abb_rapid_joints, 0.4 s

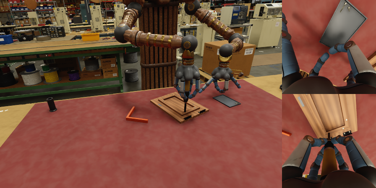R joints 24 75 -90 76 74 -86 7, 783 -78 139, 2 1 -100, 71 70 2, 24, tips 0 -21 177, 23 0 177, 1 22 177, -20 2 178. L joints 57 56 -96 105 56 -94 -133, 616 243 43, -1 0 -100, 100 -3 -1, 6, tips 0 13 163, 146 0 157, 0 -13 163, -144 0 159. Torso joints 360. Base. Camera 1594 -454 589, -89 13 -44, 17 98 -5
T_ROB_R: MoveAbsJ [24.4,74.6,-89.7,76.1,74.3,-85.7,7.4], vmax, fine, tool0;
T_ROB_R: g_MoveTo 23.9;
T_ROB_R: Set_thumb [0.0,-21.2,177.4];
T_ROB_R: Set_index [23.0,0.3,177.5];
T_ROB_R: Set_middle [0.9,22.3,177.3];
T_ROB_R: Set_ring [-20.2,2.0,177.8];
T_ROB_L: MoveAbsJ [57.4,55.8,-95.6,105.2,55.6,-94.0,-133.4], vmax, fine, tool0;
T_ROB_L: g_MoveTo 6.2;
T_ROB_L: Set_thumb [0.0,13.0,163.2];
T_ROB_L: Set_index [145.9,-0.2,157.5];
T_ROB_L: Set_middle [-0.3,-12.9,162.6];
T_ROB_L: Set_ring [-144.1,0.0,159.4];
Set_torso [360.3];
Set_base [0.0,0.0,0.0];

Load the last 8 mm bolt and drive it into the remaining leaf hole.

T_ROB_R: MoveAbsJ [24.3,74.2,-90.0,75.8,74.0,-85.3,7.3], vmax, fine, tool0;
T_ROB_R: g_MoveTo 9.2;
T_ROB_R: Set_thumb [1.0,3.8,161.3];
T_ROB_R: Set_index [-13.0,1.2,152.5];
T_ROB_R: Set_middle [-1.0,-13.8,152.3];
T_ROB_R: Set_ring [15.7,-0.2,151.8];
T_ROB_L: MoveAbsJ [57.4,55.8,-95.5,105.1,55.7,-94.0,-133.4], vmax, fine, tool0;
T_ROB_L: Set_thumb [0.0,13.3,163.5];
T_ROB_L: Set_index [146.4,-0.2,157.9];
T_ROB_L: Set_middle [-0.3,-12.6,162.6];
T_ROB_L: Set_ring [-147.0,0.0,156.6];
Set_base [-0.1,0.0,0.0];
